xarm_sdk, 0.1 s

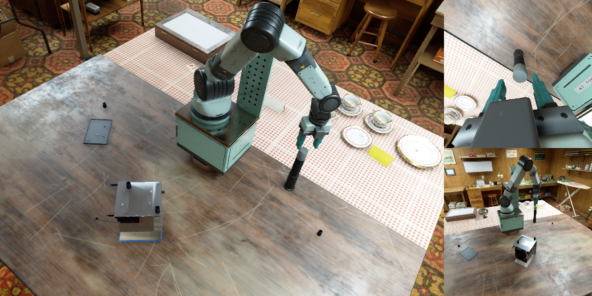R -84 343 257, 0 0 -100, 71 -71 0, 54. Camera 862 542 1198, -58 -33 -75, -59 80 10
arm.set_servo_cartesian([-84.2, 343.4, 257.4, 179.8, -0.1, 45.0])
arm.set_gripper_position(487)

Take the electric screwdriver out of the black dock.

arm.set_servo_cartesian([-84.1, 343.3, 256.6, 179.8, -0.1, 45.0])
